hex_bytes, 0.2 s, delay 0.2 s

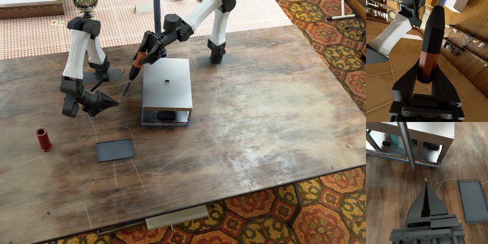R -178 1221 1066, 77 63 8, 31 -26 -91, 2. L -87 1033 1138, -65 -8 -75, 74 13 -66, 34. Camera 2071, 7 78 63, 100 -9 0

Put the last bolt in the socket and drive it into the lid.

7F479B82580983B875FEA82E80981A7FC7F87FEB2A
